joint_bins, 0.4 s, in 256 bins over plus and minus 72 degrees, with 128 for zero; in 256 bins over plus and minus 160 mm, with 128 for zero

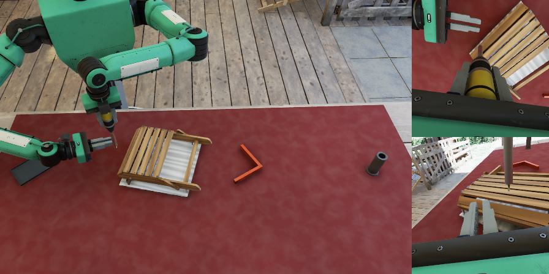R joints 50 55 -72 109 -28 36 -92, 511 -86 118, 3 99 -13, 100 -3 -1, 8. L joints 99 8 -82 85 -82 100 -103, 560 -65 277, 0 0 -100, 3 100 0, 34. Torso joints 556. Base. Camera 1401 -94 1136, -58 27 -77, 41 91 1

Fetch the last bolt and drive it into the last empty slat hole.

167 116 97 120 98 123 170 21 126 127 125 108 123 127 108 1 130 128 128 128
